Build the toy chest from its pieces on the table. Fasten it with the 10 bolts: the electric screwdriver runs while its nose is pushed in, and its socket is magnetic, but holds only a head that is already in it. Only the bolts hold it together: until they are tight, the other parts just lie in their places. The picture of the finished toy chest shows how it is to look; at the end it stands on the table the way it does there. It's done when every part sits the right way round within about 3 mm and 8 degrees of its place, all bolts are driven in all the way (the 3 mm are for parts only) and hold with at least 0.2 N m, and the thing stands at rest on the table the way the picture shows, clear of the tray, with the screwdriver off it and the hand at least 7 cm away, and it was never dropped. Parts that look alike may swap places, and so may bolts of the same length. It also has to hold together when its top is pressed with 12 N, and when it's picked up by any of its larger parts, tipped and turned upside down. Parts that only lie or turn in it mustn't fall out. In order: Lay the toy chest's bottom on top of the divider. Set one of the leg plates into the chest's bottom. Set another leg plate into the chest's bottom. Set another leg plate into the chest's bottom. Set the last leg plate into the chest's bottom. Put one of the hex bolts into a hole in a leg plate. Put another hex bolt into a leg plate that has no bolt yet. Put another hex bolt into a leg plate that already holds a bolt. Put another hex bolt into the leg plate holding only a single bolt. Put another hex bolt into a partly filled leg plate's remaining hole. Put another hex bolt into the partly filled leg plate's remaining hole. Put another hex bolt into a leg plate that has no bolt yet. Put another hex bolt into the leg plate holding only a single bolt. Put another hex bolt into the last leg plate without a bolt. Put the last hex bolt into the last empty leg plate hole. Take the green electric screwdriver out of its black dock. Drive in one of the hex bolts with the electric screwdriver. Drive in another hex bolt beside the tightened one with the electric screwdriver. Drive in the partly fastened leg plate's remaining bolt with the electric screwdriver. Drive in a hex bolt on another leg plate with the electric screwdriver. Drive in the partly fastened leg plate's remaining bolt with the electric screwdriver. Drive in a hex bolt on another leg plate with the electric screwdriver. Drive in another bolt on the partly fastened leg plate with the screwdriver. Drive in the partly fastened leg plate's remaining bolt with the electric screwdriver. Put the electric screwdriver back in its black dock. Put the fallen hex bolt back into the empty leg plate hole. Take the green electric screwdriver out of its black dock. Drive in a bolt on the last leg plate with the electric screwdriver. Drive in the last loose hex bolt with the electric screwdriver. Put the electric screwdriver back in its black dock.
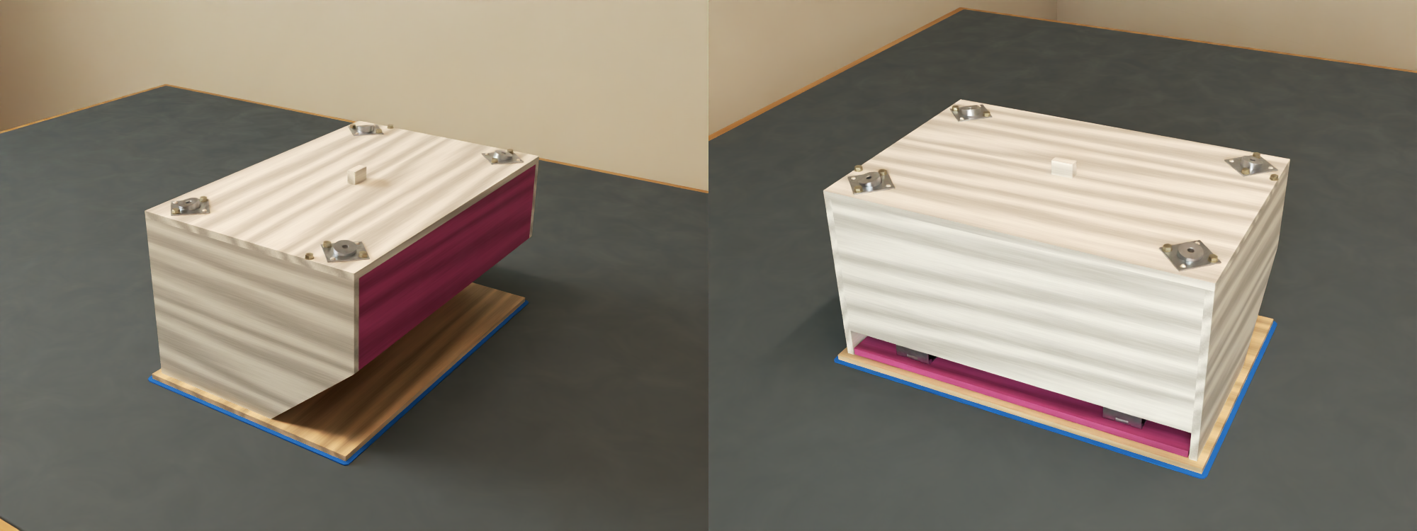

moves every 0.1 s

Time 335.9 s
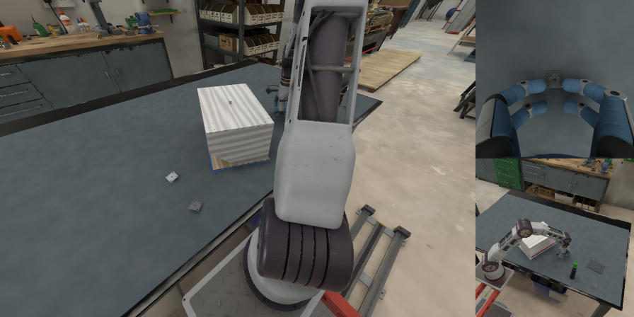C545 R552607429500600500495500600021t518481631i518519631m482518631r482482631e537497349

R499509500500501500500
R500506500
hold
hold
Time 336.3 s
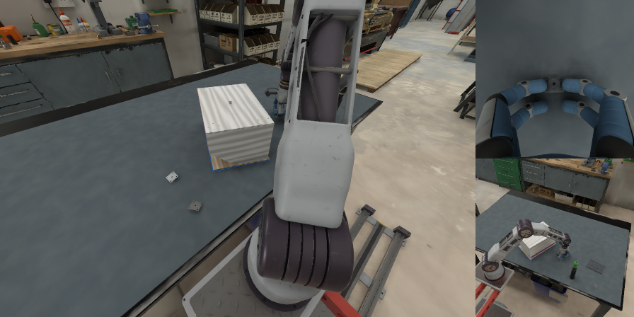C545 R551609429500600500496500600020t518482631i518518631m482518631r482482631e538498350

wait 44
Rt500502500i500497500m500497500r500502500
Rt500505500i500494500m500495500r500505500
Rm500495500
Rt500504500i500494500m500495500r500505500
Rt500498500i500499500m500495500r500505500
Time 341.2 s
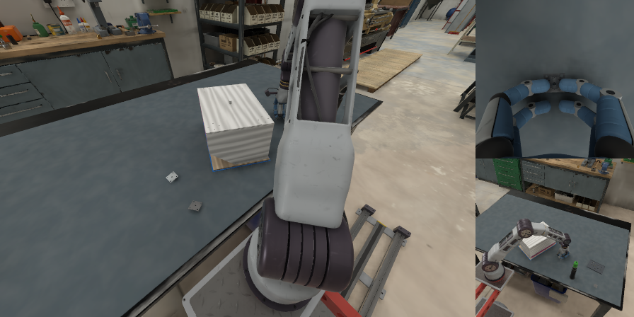C545 R551609430499600500496500600012t518486631i518514632m482513631r482486631e538498349

Rm500495500r500505500
Ri500500499m500495500r500505500
Rm500495500r500505500
Rm500495500r500505500
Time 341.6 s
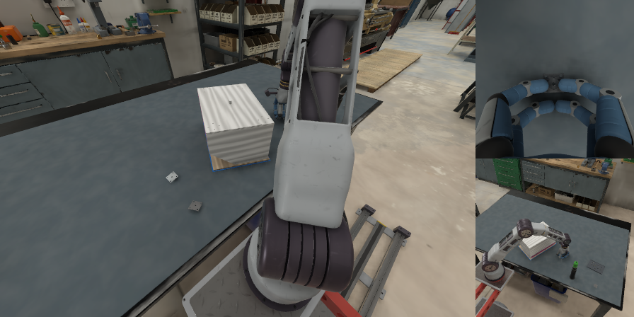C545 R551609429499600500496500600013t518484631i518514631m482507631r482492631e538498349

Rt500504499i500496498m500497498r500502498
Rt500506498i500493497m500495496r500505496
Ri500493497m500495496
hold
Ri500493497
Rr500504498
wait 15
R500499500
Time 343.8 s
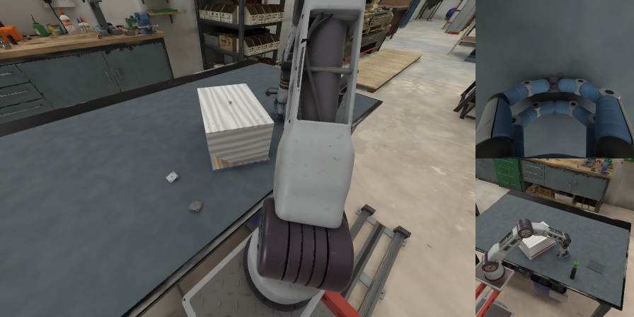C545 R551609429499600500496500600011t518486631i518513631m482505630r482493630e538498349

R500497500
R501495500
R500493500
R500493500
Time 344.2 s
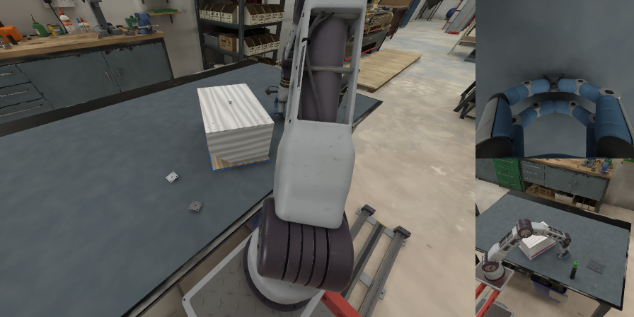C545 R551607429499600500496500600011t518486631i518513631m482505630r482493630e537497349

R499494500
R500496500
hold
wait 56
R500498500
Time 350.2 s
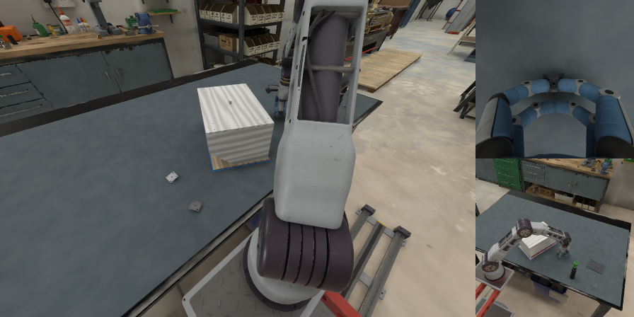C545 R551606429500600500496500600011t518486631i518513631m482505630r482493630e537497348

R500496500
R499487499
R498478497
R495466495500498500500
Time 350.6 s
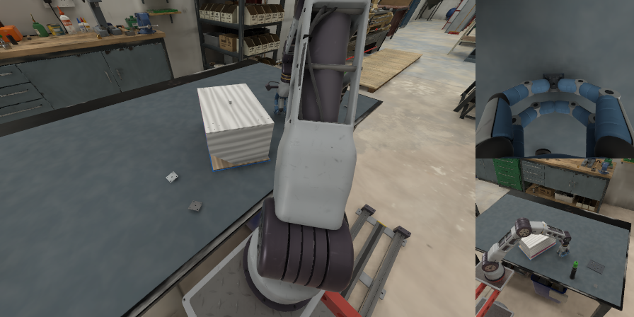C545 R551601429500600500496500600011t518486631i518513631m482505630r482493630e537495346

R492459493500496500500
R488455488500493500500
R484456482499491500500
R479459477499488500500
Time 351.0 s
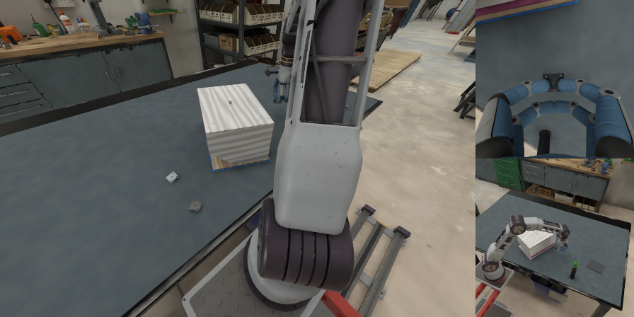C545 R547584424500600501488499599011t518486631i518512631m482505630r482493630e534487337

R474464473499487500500
R472468471500487500500
R470470469499487500500
R469473468499486500500
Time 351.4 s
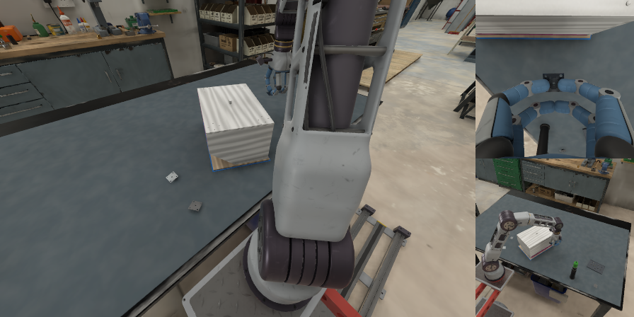C545 R536570413500600500470500595011t518486631i518512631m482505630r482493630e528478323

R468477466499486500500
R468482465499485501500
R467486464499485501500
R466491463499485500500
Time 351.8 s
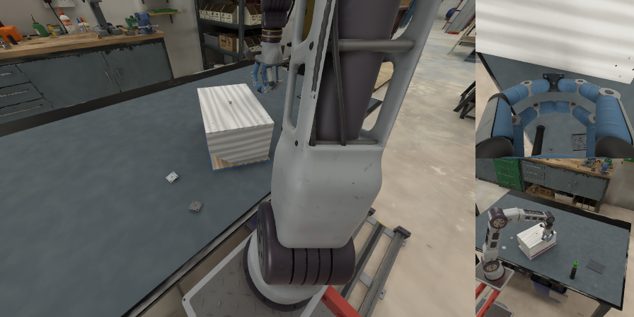C545 R523563399500600500451500587011t518486631i518512631m482505630r482493630e524472309

R465494462499485500500
R464497463499484501500
R463499463499484501500
R462500462499484500500
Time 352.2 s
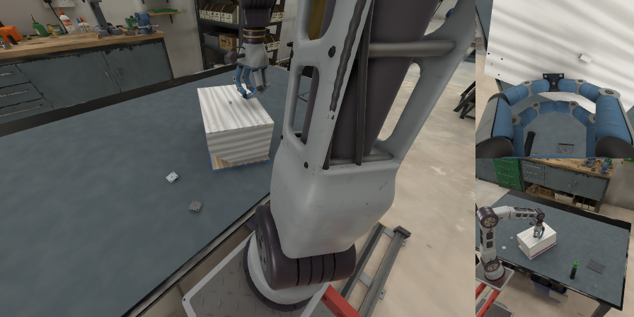C545 R508561384500600499433501574011t518486631i518512631m482505630r482493630e521468296

R463500462499484500500
R466500465499485501500
R469501468499486501500
R475501474499489501500
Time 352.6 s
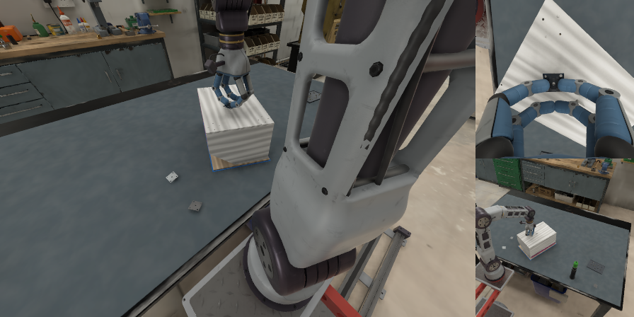C545 R494561369500600499419501559011t518486631i518512631m482505630r482493630e521467285

R482502480499492500500
R489502488499495500500
R494501494
R498500498
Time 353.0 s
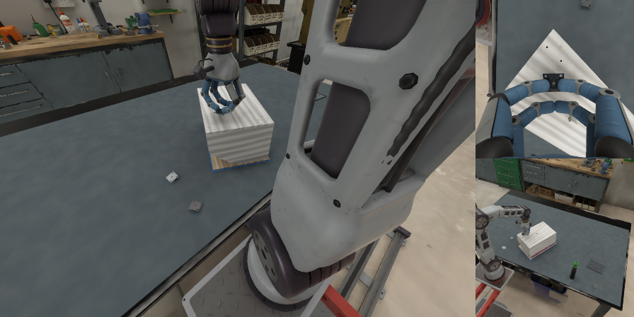C545 R489562363501600498414502552011t518486631i518512631m482505630r482493630e521467282

R499500499500500501500
hold
hold
hold
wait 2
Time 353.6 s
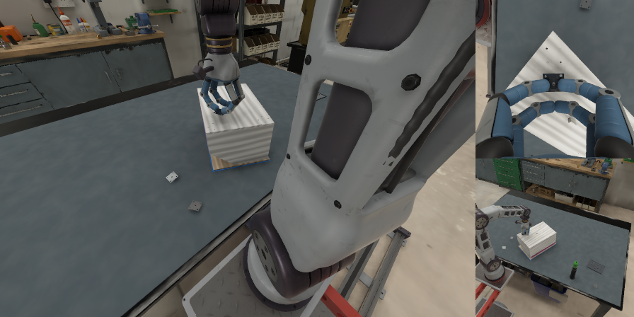C545 R489562363500600498414501552011t518486631i518512631m482505630r482493630e521467282

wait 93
R500501499
R498501497
R496502492501500499500
R493504488t500505497
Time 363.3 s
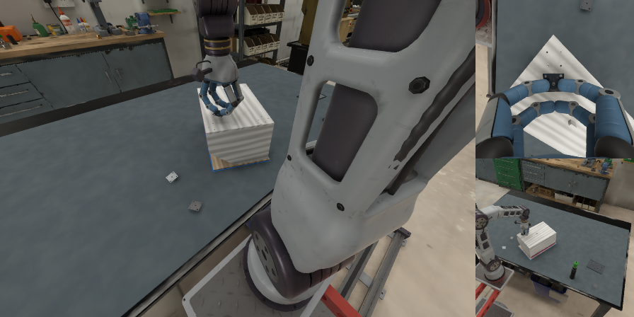C545 R488563361501600499414501552011t518486631i518512631m482505630r482493630e522466281

R491505486501500498500
R491506486501500498500
R492506487
R494507490501501500500
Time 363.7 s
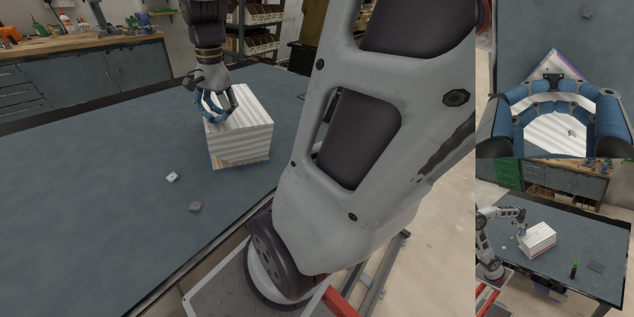C545 R484565356503600500414502552011t518486631i518512631m482505630r482493630e523466278

R497507495
R498506498
R499505500
R500503500
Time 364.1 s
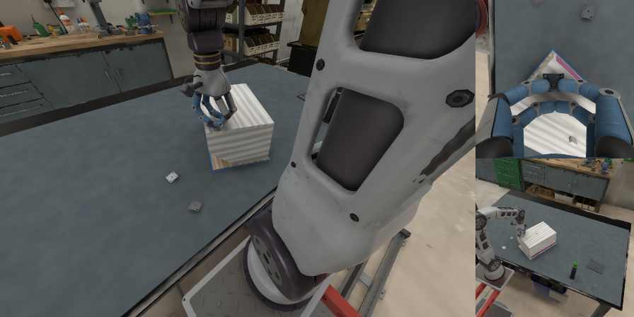C545 R484567355503600501415502552011t518486631i518512631m482505630r482493630e523466278

hold
R500501500
hold
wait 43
Rt500504498
